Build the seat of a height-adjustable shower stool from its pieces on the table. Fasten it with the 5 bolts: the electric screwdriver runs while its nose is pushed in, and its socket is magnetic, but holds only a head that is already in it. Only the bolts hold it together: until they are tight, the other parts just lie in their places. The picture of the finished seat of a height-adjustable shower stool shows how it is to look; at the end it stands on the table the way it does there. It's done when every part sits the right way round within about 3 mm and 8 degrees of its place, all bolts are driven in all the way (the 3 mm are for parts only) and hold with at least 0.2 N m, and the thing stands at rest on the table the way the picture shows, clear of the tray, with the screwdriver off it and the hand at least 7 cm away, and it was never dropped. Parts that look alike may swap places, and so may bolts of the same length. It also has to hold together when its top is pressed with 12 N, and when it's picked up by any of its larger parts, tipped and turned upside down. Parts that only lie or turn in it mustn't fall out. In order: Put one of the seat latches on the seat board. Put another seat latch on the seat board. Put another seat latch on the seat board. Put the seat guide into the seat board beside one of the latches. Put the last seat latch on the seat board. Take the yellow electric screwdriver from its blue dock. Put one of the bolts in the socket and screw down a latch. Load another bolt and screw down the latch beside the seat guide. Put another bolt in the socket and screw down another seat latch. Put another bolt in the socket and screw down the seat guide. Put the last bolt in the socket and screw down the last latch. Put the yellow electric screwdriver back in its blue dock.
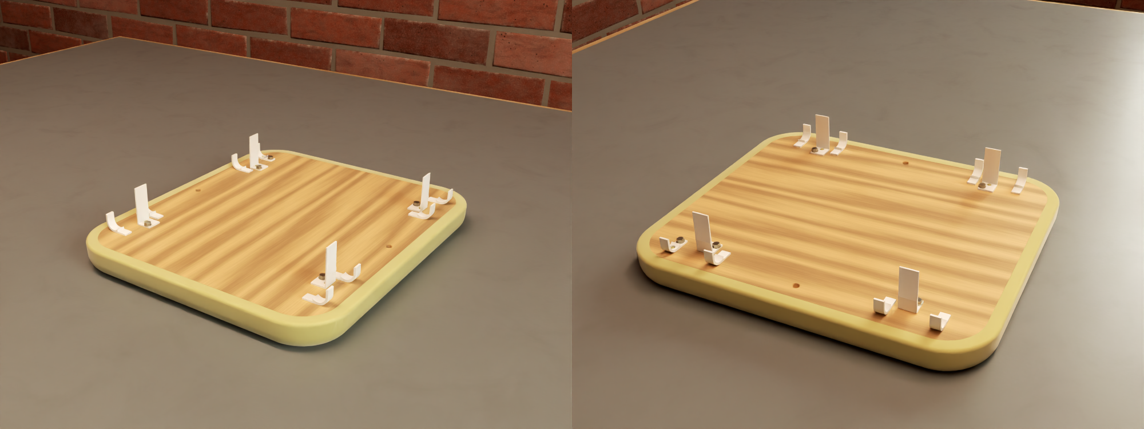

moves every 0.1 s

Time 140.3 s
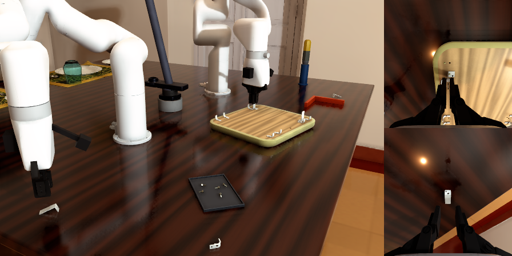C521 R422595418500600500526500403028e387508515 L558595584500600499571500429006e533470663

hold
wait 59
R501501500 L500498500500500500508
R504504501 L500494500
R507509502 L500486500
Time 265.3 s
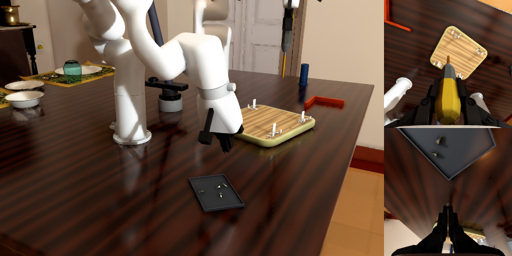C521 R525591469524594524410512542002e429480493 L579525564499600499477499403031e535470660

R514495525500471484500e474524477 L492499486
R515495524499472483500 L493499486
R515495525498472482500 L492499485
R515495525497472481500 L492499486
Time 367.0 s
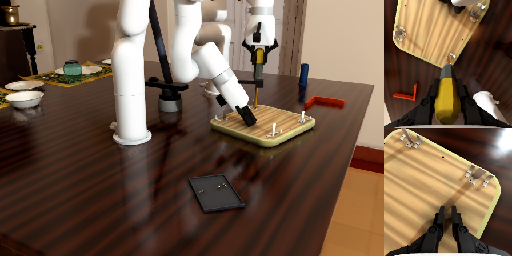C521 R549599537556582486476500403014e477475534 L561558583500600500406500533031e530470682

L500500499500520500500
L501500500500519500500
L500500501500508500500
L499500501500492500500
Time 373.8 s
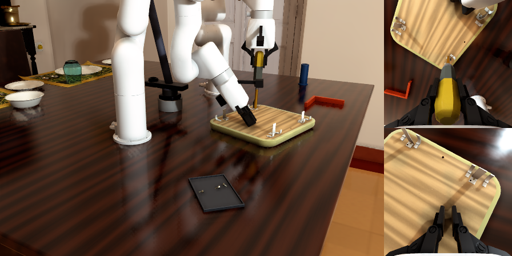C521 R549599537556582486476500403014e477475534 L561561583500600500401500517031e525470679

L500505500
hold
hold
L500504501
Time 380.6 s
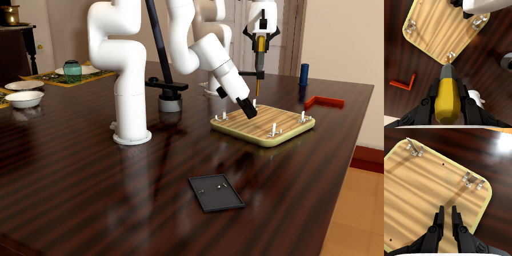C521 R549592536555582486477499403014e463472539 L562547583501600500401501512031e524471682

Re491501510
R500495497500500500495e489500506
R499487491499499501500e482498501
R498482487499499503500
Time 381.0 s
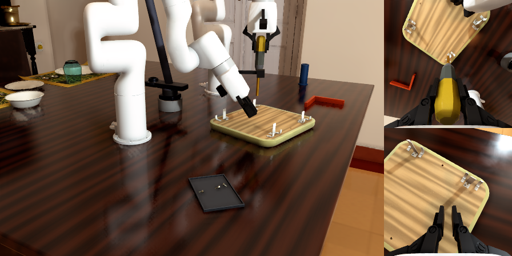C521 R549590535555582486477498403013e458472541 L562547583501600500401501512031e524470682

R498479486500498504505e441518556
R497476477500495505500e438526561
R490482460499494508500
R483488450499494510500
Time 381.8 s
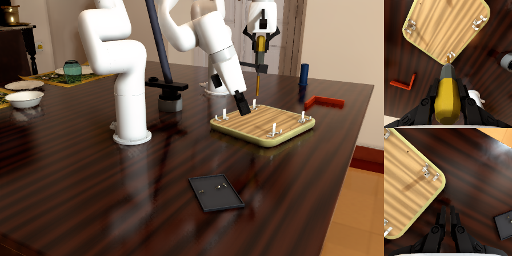C521 R538579503538592491494492400008e439480561 L562547583501600500401501512031e524471682

R477501450499493510500
R478501449500492510500
R479502450500492510500e528487473
R479505448500492510500
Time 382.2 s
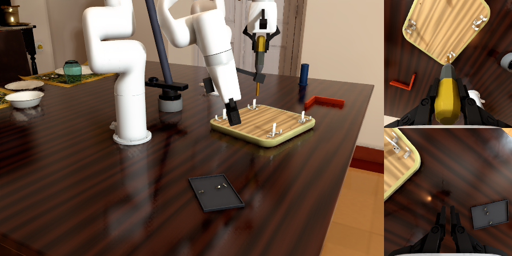C521 R528580482525597494507492401008e450475553 L562547583501600500401501512031e524471682

R480507448500492510500
R481508450500492510500
R481509449500492510500
R482512451501492509500
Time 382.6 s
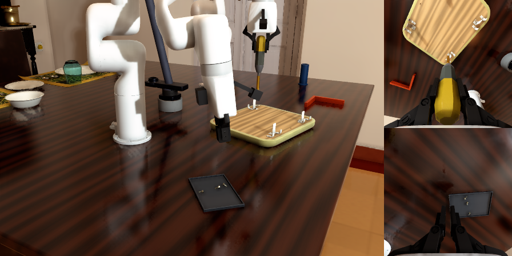C521 R520584459511599497520495402008e459470534 L562547583501600500401501512031e524471682

R484515455501493508500
R487519462501494507500
R491523471500495506500
R496527484e497508461
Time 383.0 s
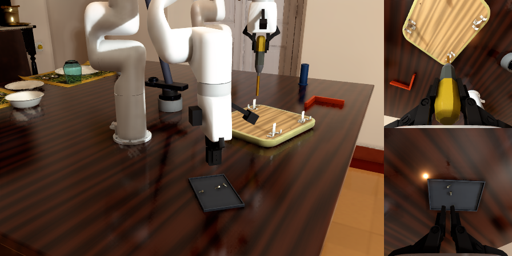C521 R513591443501600500529500404008e458471510 L562547583501600500401501512031e524471682

R500526494
R502521500
R502514502500500500500
hold
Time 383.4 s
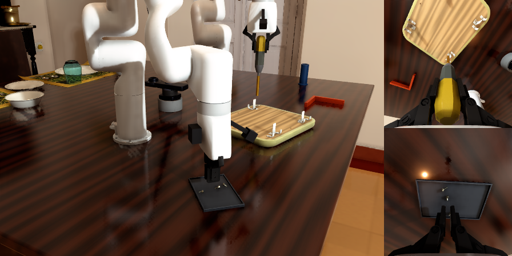C521 R513600441500600500530500405008e458474500 L562547583501600500401501512031e524471682

R501501500
hold
hold
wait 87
R500502500
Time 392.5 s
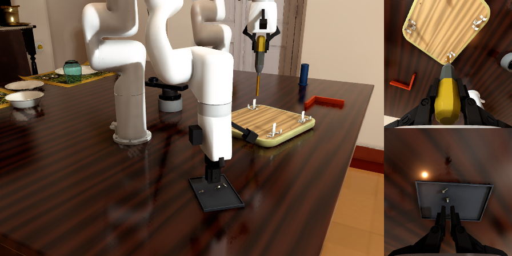C521 R513601441500600500530500405008e458474500 L562547583501600500401501512031e524471682

R500504500
R500507501
R500510501
R499511501
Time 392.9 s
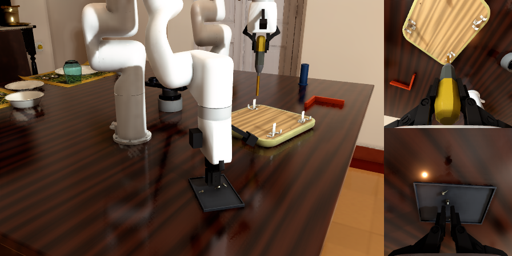C521 R513603442500600500530500405008e458475498 L562547583501600500401501512031e524471682

R499508500
R500504500
R500502500
R500500500499500500500
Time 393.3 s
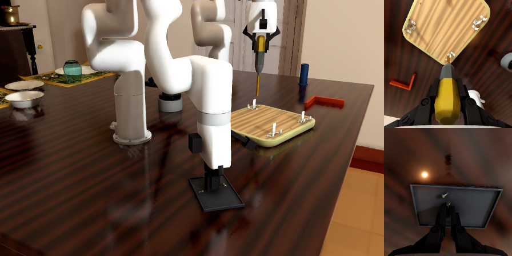C521 R513606442500600500530500405008e458476496 L562547583501600500401501512031e524471682

hold
R500500500
hold
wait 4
R500501499
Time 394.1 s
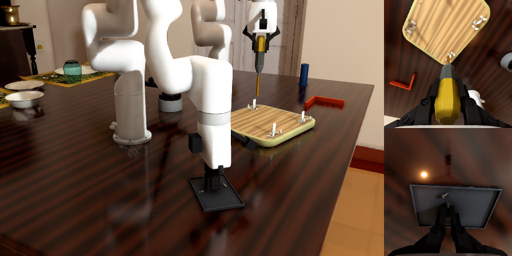C521 R513606442500600499530499405008e458476496 L562547583501600500401501512031e524471682

R500502499
R500502500
hold
R500501500
hold
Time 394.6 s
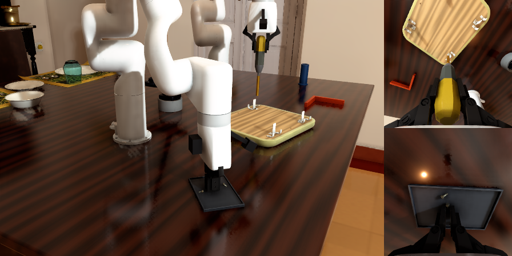C521 R513606442500600499530499405008e458476495 L562547583501600500401501512031e524471682

hold
hold
hold
R500501500500500500492
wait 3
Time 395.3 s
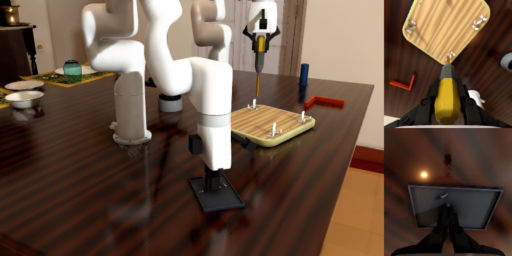C521 R513607441500600499530499405003e458476495 L562547583501600500401501512031e524471682

hold
hold
hold
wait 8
R500497500 L500496496
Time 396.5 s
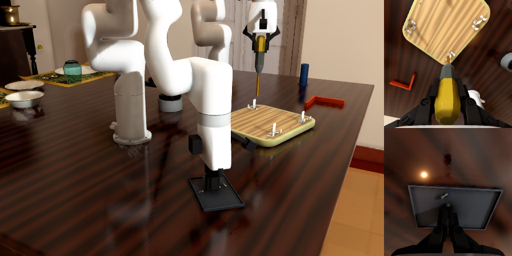C521 R513607442500600499530499405002e458476495 L562547583501600500401501512031e524471682

R500492501 L500491490
R501483501500499499500 L500483481
R502476504501499499500 L501476473
R506475512504498496500 L501472467500499500500
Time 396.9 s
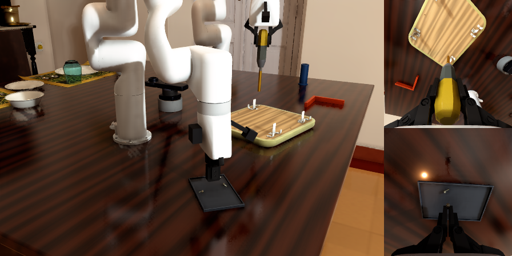C521 R514599443501600500531499405002e458474501 L562539574501600500401501512031e526470676

R513479523508496493500 L501470464
R518484533511495490500 L500473465500494500500
R523489542513493487500 L501478468500487500500
R525491547514492485500 L501485471499479500500
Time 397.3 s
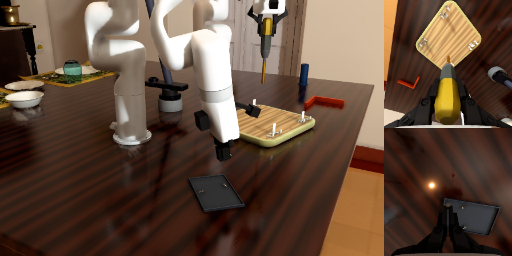C521 R522593458516597516540509409002e459471512 L562529559500600500400500498031e531470662

R525492547514493484500 L501491475499472500500
R526491547513493483500 L500494476499468500500
R527491548513493483500e501499511 L500496477500466500500
R527491548513493482500 L500496478500466500500
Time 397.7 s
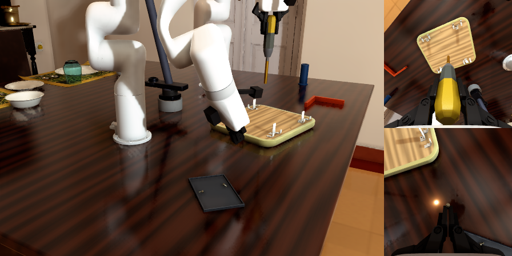C521 R533589478535587536552514416002e461470520 L562527550500600500412500453031e534472653

R525491548513494482500 L501496478500465500500
R525491547513494482500 L501497478500466500500
R526490548512494482500 L501497478500465500500
R525490546512495482500 L500497479500467500500
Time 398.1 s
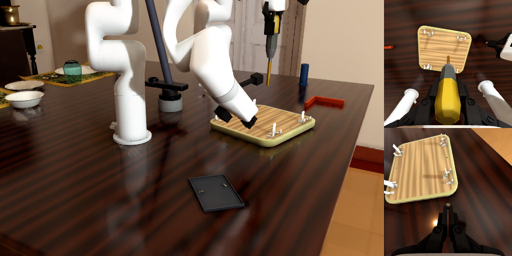C521 R543585498550568553563514423002e461470522 L562526540500600501446500416031e537475643

R526490548511495481500 L501495479499469499500
R526490545511496480500 L500497484499476499500
R525490547511496480500 L499497488500482500500
R524490544510497481500e505505472 L501498494500490500500
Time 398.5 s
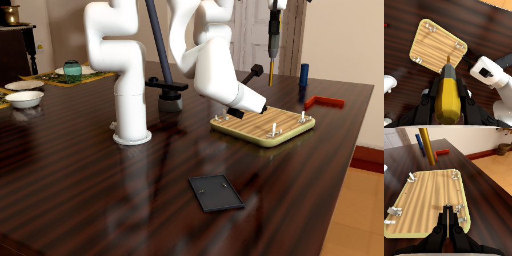C521 R554581517562543565570506429002e462471515 L563525534500600500476500403031e539479636

R522491542509497483500
R517493534507498486500
R512495523505499490500 L499499500
R507497512503500495500
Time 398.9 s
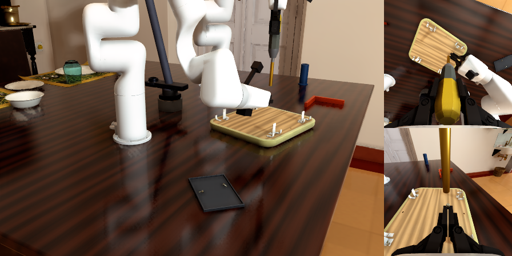C521 R560578530567525570573500431002e465474504 L563525534500600500477500403031e539479635

R503499505
hold
hold
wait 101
L500501499
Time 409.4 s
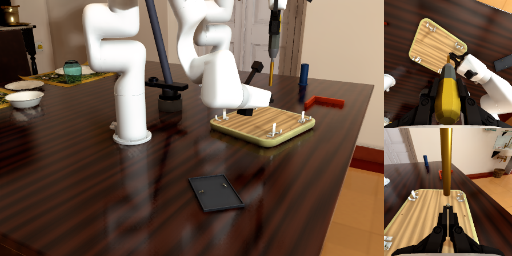C521 R560578530567524570573500431002e465475502 L562525534500600500477500403031e539479635

L500506498
L500511498
L500510499
L500506500
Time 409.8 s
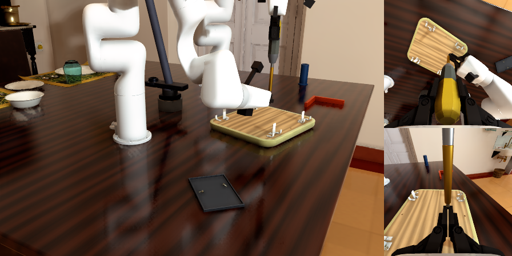C521 R560578530567524570573500431002e465475502 L562529533500600500477500403031e539479635

R500499500 L500503500
L500503500
hold
L500500500
L500500500
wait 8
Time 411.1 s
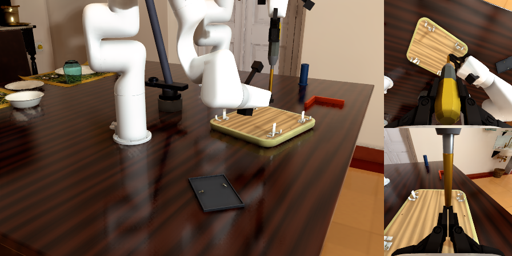C521 R560578530567525570573500431002e465474502 L563530533500600500477500403031e539479636

L500500500500508500500
L500500500500520500500
L501500500500528500500
L501500500500530500500
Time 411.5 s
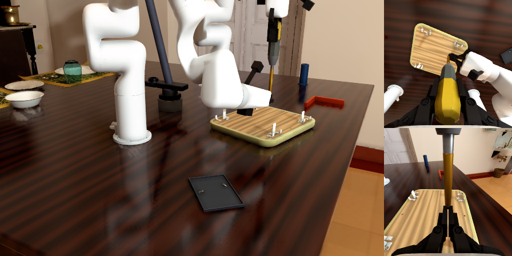C521 R560578530567525570572500431002e465474502 L563531533500600500454500411031e539479636

L501500500500531500500
L500500500500530500500
L500500500500531500500
L500500500500530500500
